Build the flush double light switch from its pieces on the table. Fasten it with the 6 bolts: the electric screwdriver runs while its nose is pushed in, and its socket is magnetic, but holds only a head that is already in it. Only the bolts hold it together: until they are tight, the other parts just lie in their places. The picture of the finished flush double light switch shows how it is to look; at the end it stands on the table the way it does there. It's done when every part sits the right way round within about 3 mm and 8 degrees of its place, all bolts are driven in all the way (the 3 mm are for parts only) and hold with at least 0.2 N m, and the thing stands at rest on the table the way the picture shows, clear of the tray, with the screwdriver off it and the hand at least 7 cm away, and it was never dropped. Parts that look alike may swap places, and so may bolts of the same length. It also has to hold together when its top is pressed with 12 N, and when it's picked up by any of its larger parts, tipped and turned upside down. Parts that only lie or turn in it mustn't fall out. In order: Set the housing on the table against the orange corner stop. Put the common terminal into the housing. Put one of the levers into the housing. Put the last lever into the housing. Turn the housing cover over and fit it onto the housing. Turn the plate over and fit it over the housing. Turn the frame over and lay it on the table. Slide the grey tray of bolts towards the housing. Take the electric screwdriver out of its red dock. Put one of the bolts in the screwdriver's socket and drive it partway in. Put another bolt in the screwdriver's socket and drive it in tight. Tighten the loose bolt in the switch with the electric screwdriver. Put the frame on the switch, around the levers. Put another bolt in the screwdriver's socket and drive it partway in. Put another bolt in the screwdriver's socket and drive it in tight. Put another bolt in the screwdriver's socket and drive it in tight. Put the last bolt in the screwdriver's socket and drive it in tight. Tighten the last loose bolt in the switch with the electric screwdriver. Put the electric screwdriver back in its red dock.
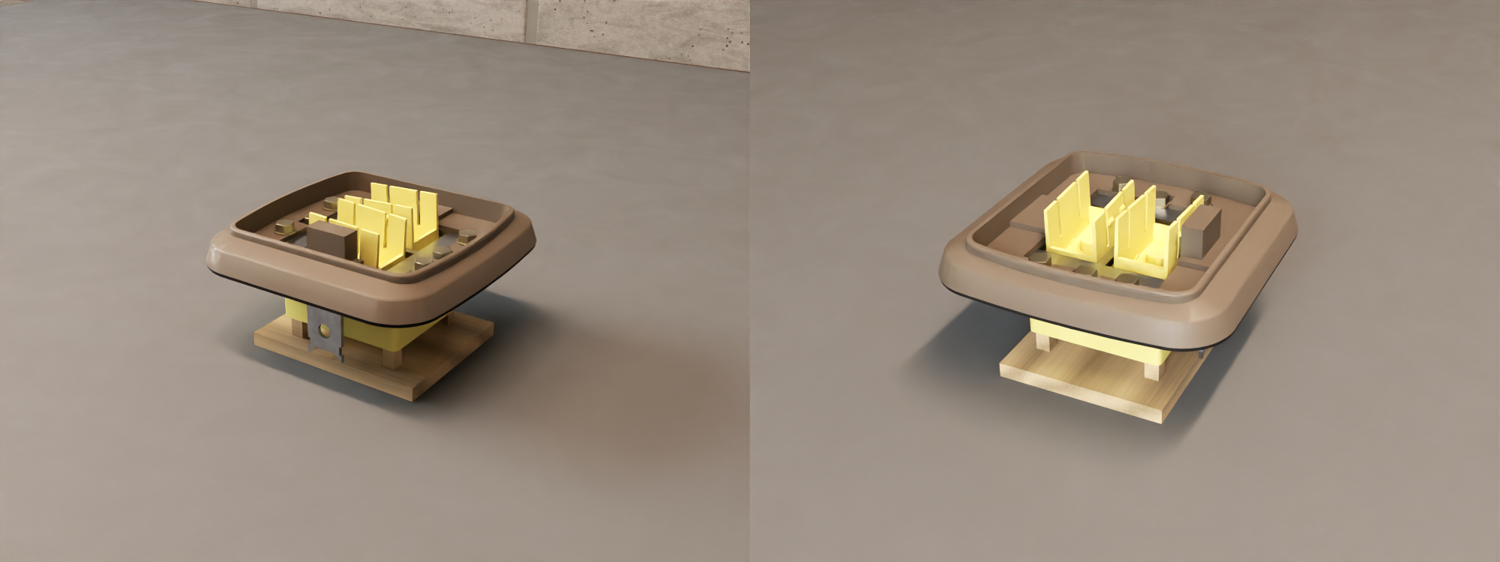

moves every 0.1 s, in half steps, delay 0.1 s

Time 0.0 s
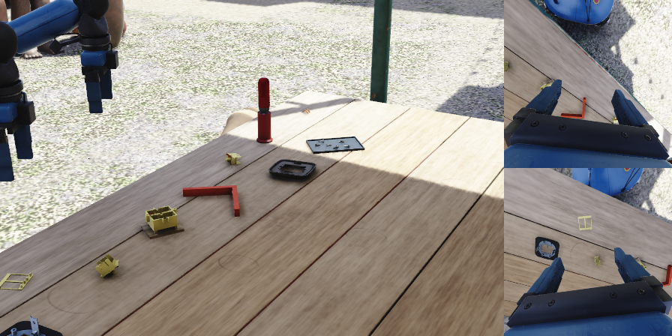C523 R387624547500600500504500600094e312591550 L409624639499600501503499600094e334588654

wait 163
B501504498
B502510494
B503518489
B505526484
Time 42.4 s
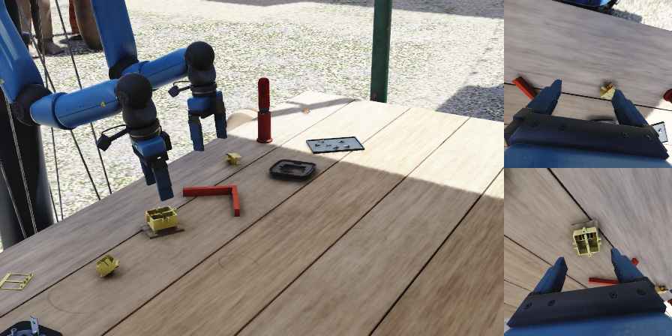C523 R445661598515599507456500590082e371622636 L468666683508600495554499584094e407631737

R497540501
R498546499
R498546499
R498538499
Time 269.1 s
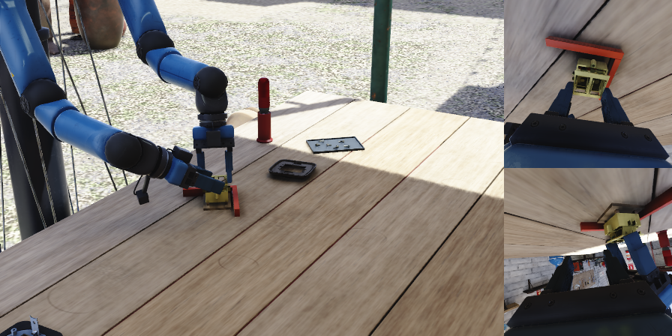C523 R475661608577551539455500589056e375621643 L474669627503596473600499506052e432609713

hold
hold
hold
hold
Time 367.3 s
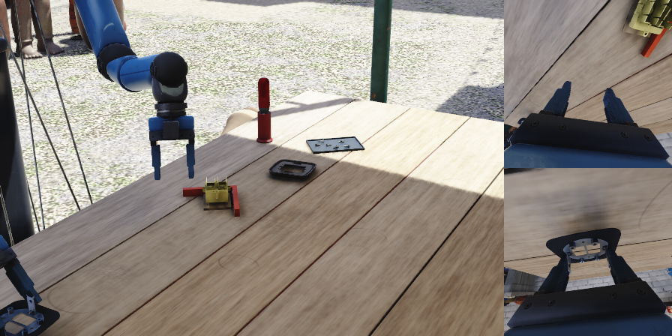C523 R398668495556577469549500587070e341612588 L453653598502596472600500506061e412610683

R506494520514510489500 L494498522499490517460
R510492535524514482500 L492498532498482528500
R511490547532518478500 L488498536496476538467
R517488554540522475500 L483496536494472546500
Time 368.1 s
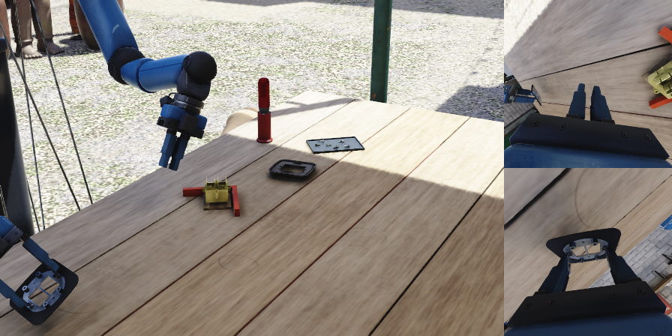C523 R403665513572568487562446557070e338618596 L448652610465584460579550537015e416615693

R515486558549520479500 L482492525494470550500
R513486559551520480500 L483490523494470550500
R513488559553518480500 L484490521495468548500
R513488559554518483500 L484490519493468548500
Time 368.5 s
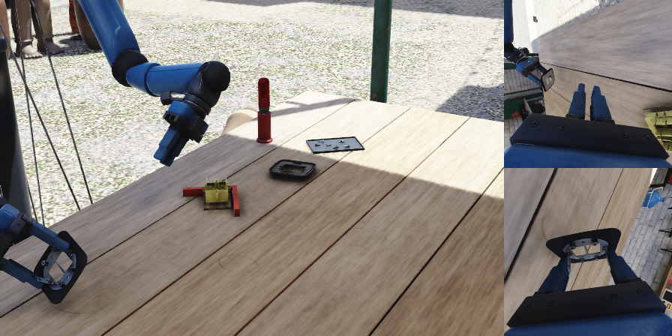C523 R406662528582558501557419515070e335623603 L444649616446563444538578550015e416620703

R513486557553516485500 L485490517493470549500
R515486558553514485500 L485490517493470549500
R517484559555514486500 L485490517495468548500
R517484559556512488500 L486490516495468548500
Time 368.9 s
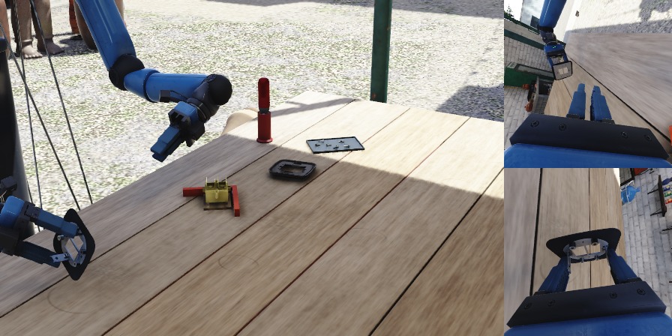C523 R409659539587547511548415479070e334625607 L441648619443541429500586551015e412624710

R515484558555510490500 L488488516493468548500
R513486557557508491500 L487488514493468549500
R513486559559508492500 L488490512493468549500
R513486557558506494500 L488490508493470548500
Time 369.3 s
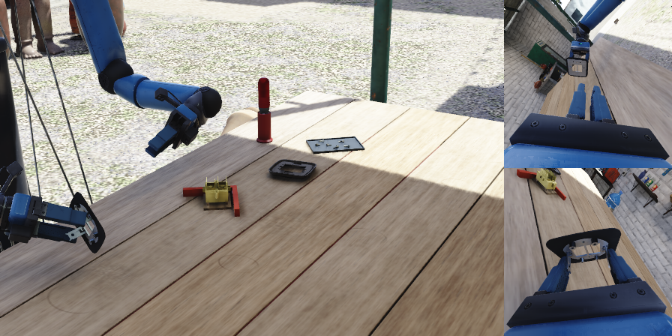C523 R413656554592532523539434436070e333628615 L438645622453515413451578540015e400630721

R513486557558504494500 L488492503495472544500
R513486557558504494500 L488494501494476537500
R511488558557502496500 L492496498495482526500
R511486558557500496500 L496498498498490514500
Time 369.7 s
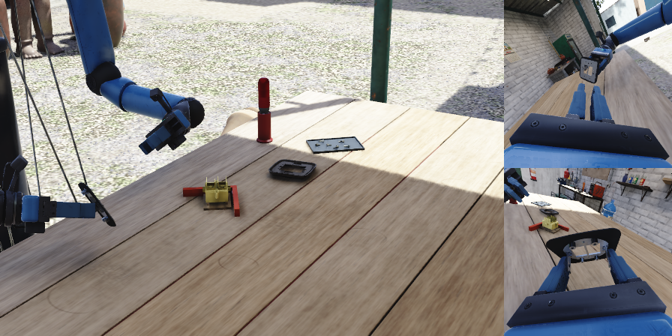C523 R416654565594519530535462414070e332629619 L436644623466501406427563527015e393632726

R512486556558498498500 L499498497499496506500
R512486554558496498500
R512486554558494498500 L498500499
R512486556557492500500
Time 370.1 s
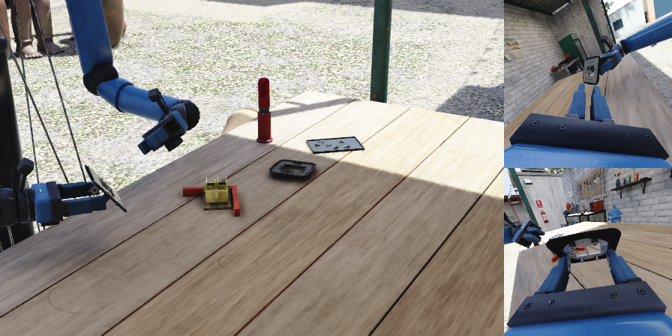C523 R419650579593501537537508407070e331631627 L435644622470499405423559524015e391633727

R512486556557492500500
R510486555557490500500
R510486555556488502500
R512484556556486502500
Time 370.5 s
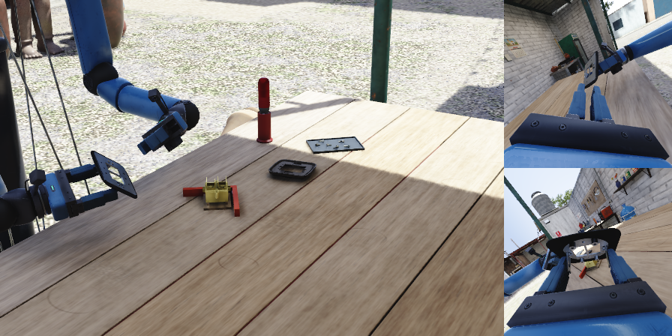C523 R421648589591486540542543420070e330632631 L435644622469499405423559524015e391633727

R512486554555486501500
R513486552555484501500
R511488547547484502500
R507490536537488502500
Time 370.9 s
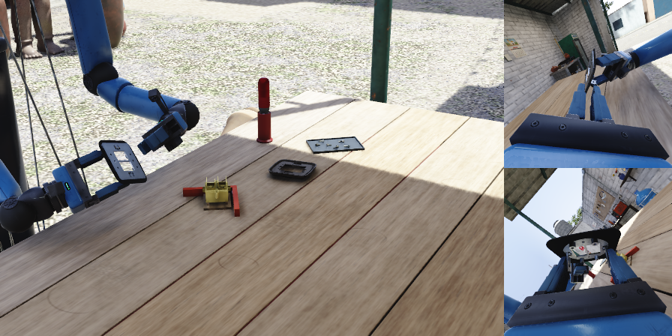C523 R424645601586471541548572450070e329633636 L435644622469499405423559524015e391633727

R504492524524492500500
R500496513512496499500
hold
R499498502500498500500
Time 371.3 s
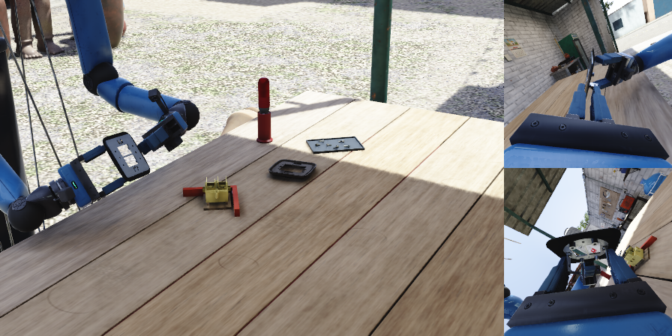C523 R425644606584465540550579465070e328633638 L435644622469499405423559524015e391633727

hold
hold
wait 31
L499500497
L495500491
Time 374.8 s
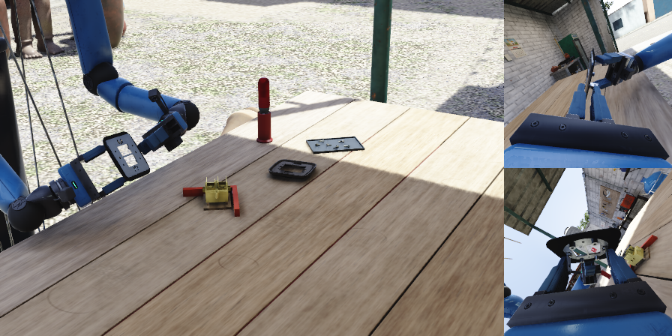C523 R425644606584465541550579465070e328633638 L435644622469499405423559524015e391633727

L493500481499498502500
L494502475
L493500472
L493498472500498500500
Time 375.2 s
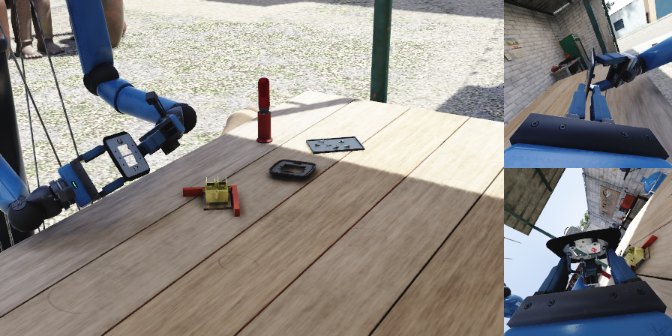C523 R425644606584465541550579465070e328633638 L434644618470498405423559523015e391632726

L493498477
L496500485
L497500492
hold
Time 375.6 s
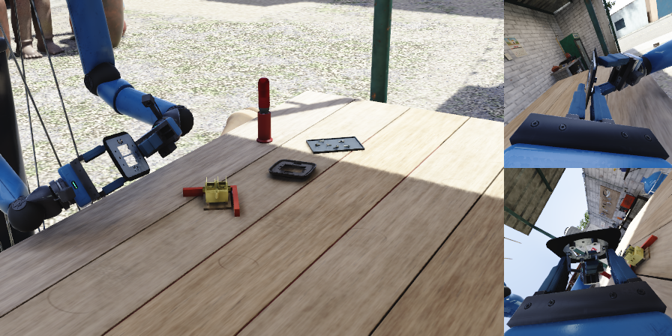C523 R425644606584465541550579465070e328633638 L433644613471498404422559523015e392632724

hold
L499498502500500500485
hold
L500500500
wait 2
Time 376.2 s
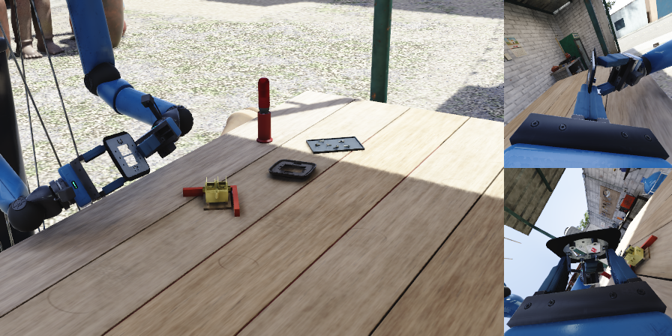C523 R425644606584465541550579465070e328633638 L433644613471499404422559523004e392632724

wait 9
R498500499500500500514
R498500499500500500512
hold
hold
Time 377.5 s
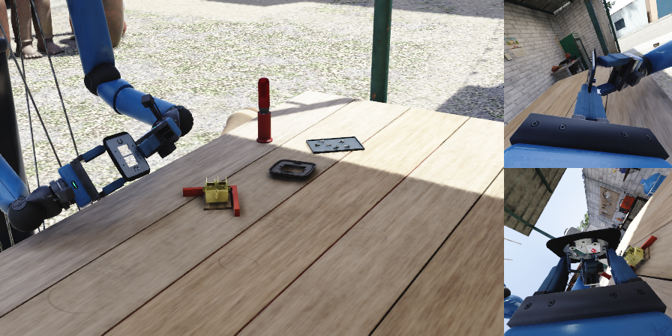C523 R425644606585465540550579465078e328633638 L433644613471499404422559523004e392632724

hold
R492502498
R483506494
R470512488
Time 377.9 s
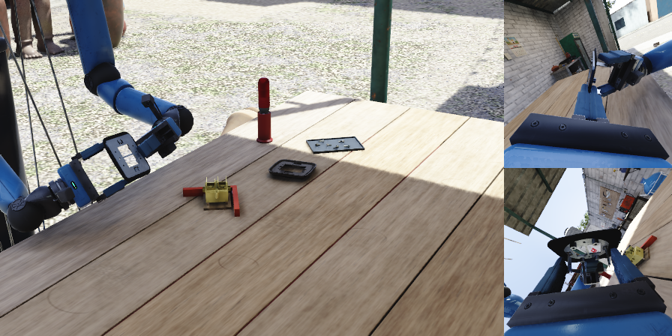C523 R424644606584465540550579465082e328633638 L433644613471499404422559523004e392632724

R463514485
R466512484
R474510486
R486506491
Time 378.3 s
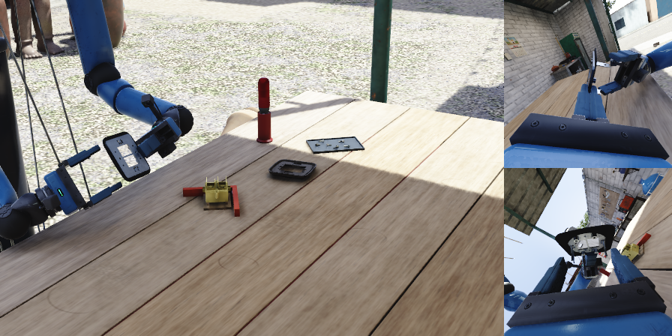C523 R417647602585465540550579465082e327633638 L433644613471499404422559523004e392632724

R496500498
hold
hold
hold
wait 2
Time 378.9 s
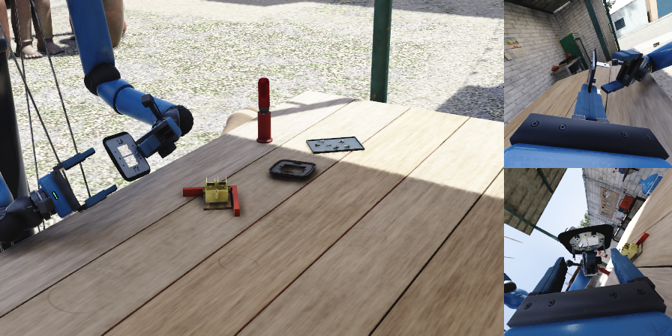C523 R416648601584465540550579465082e327633638 L433644613471499404422559523004e392632724

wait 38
R500500500498500499500 L503498503499500497500
R504500502492500498500 L509500509499496493500
R506498505482498496500 L522504515499492484500
R513496510469498495500 L540510527499486473500
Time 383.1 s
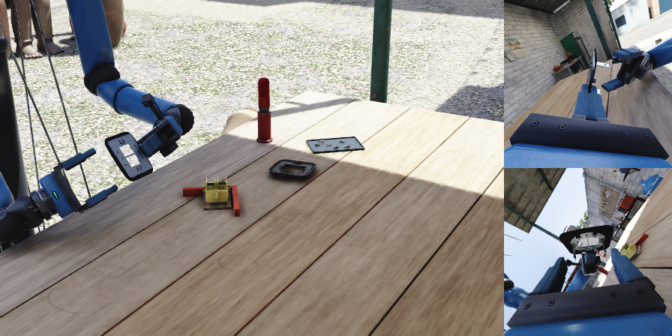C523 R416648602584466542551577461082e327633637 L434644614473500404425562521004e392632725

R518498513458498491500 L558514538502480463500
R524498515450496488500 L569514545501476454500
R526498514445496486500 L578516551501476450500
R526498514443494485500 L579516554500474447500
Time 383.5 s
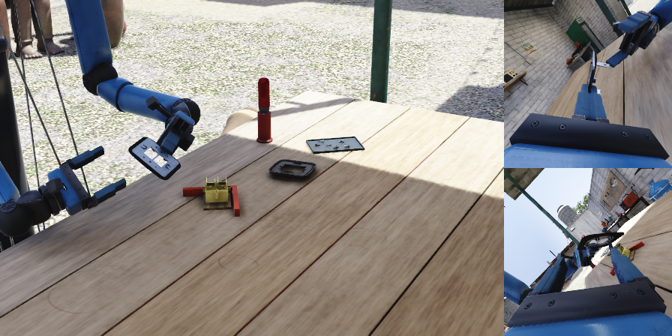C523 R421647605580478556558551437082e331632633 L450648625492508401449585511004e390633729

R525498514446492484500 L581514553500474447500
R525500514447492482500 L579514552501474450500
R525500514446490479500 L575514548499476453500
R524500515447488480500 L562518542501478461500
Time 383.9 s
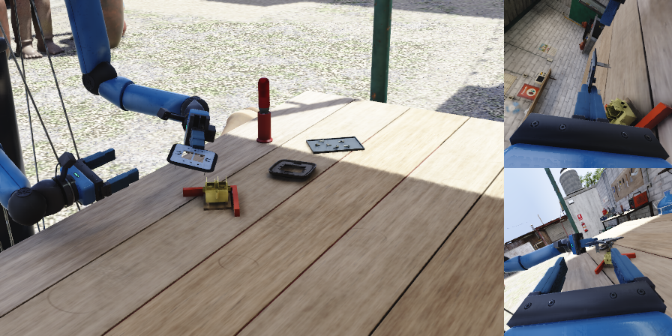C523 R427647608574493567568513428082e336631628 L468652636514507401484599504004e389633731

R526498516448488478500 L546522530501484470500
R525498514449486476500 L525522518499492482500
R522498510450486475500 L512518508499496493500
R522500510450484475500 L504514502
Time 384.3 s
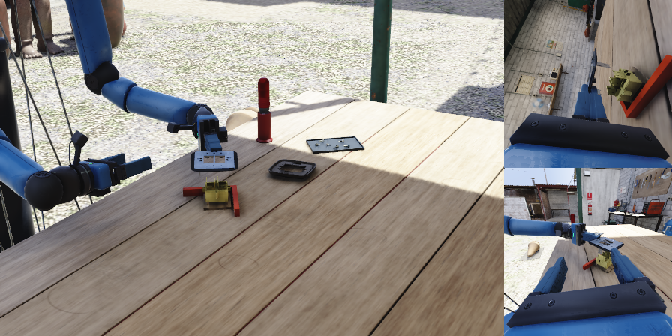C523 R432647611567506574573477436082e339630626 L474656641522504403499600504004e391633731

R523500513450482475500
R524498511453482474500 L498500499
R524498511454480472500
R524498511454478472500
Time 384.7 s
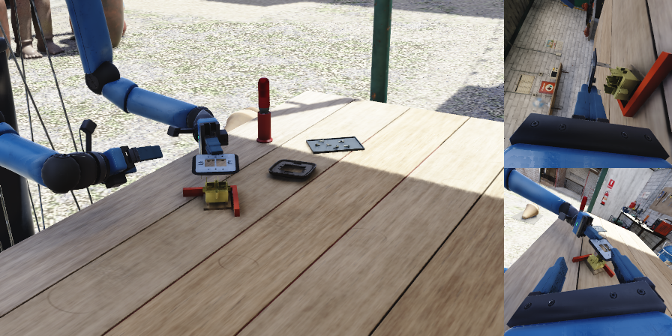C523 R438647613558524578571438466082e346628622 L475658641523504403499600504004e391633730

R524498511455478473500
R524498511455476473500
R524500511455474473500
R524498509456474471500
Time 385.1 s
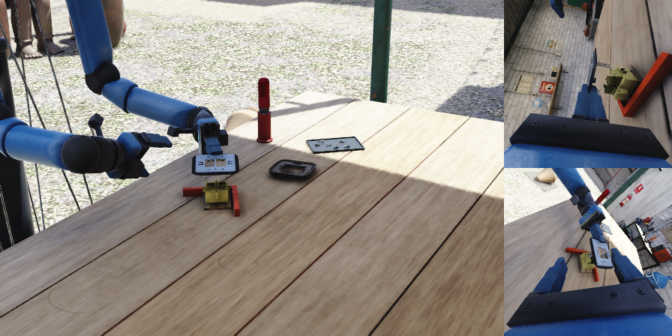C523 R443647615551537578560420499082e350626621 L475658641523504403499600504004e391633730

R522498510458472472500
R522498510458472472500
R523498508458472472500
R525496507460470473500
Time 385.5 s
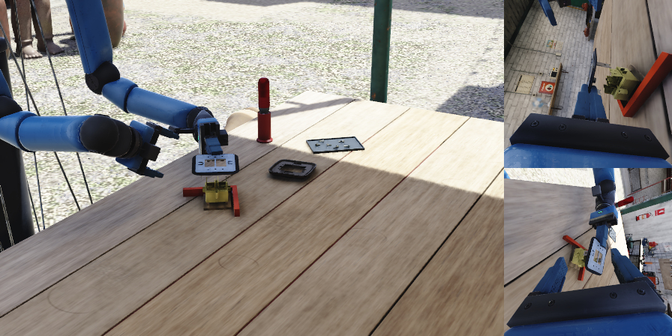C523 R448647618544552573538415537082e356624620 L475658641523504403499600504004e391633730

R527498508462468473500
R525498507462466473500
R523498506462466473500
R523496506462466473500
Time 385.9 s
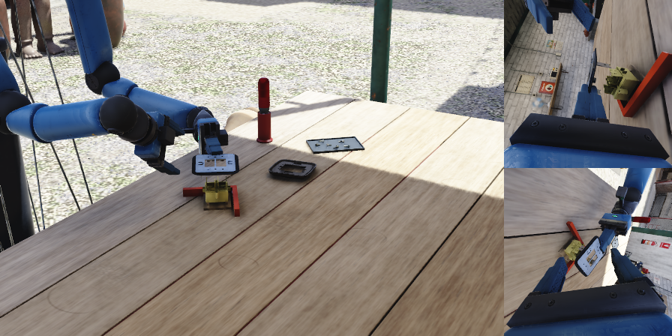C523 R454646619539564566507426567082e362621620 L475658641523504403499600504004e391633730

R525496507462464473500
R527496508462464473500
R525498507463464476500
R525498507462462478500
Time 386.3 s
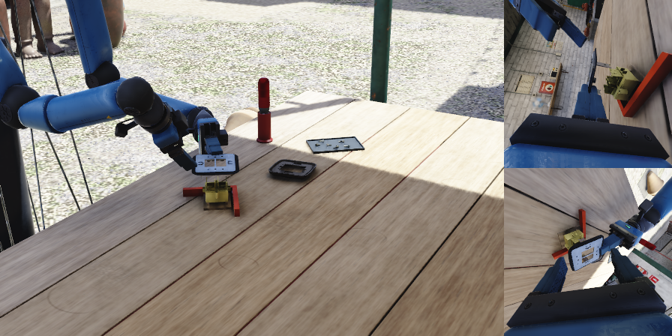C523 R460646621535575556473451583082e368618622 L475658641523504403499600504004e391633730

R527496508462460478500
R525496507464460479500
R523496506465462480500
R521498507471468482500
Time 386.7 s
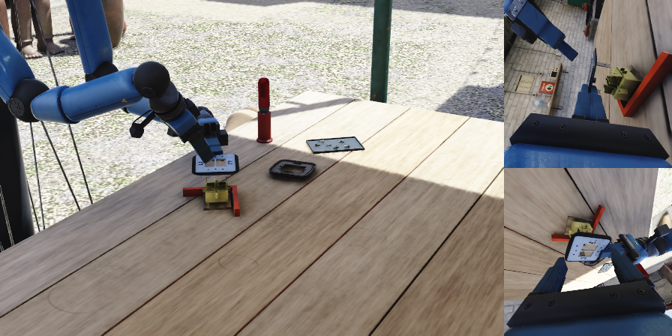C523 R466645622533583544441481579082e373616624 L475658641523504403499600504004e391633730

R515496505475474486500
R512496503485482491500
R506498501492492494500
R502500501496498498500
